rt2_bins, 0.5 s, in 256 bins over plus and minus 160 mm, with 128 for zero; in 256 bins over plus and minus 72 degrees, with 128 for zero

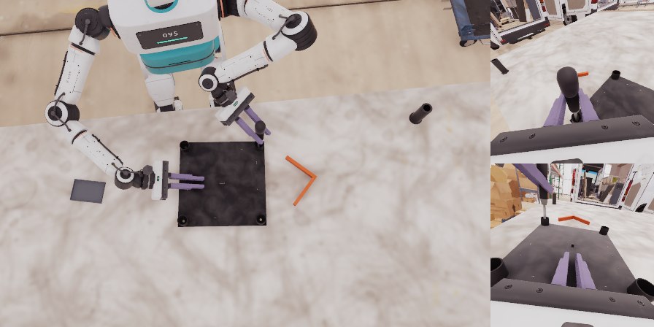R 576 -11 28, 17 92 -36, 98 -18 0, 17. L 493 230 150, 65 52 -55, 63 -78 -1, 29. Base. Camera 902 91 1375, -26 5 -96, 20 98 -1

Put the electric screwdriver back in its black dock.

0 128 128 128 128 128 128 222 128 128 128 128 128 128 255 128 128 128
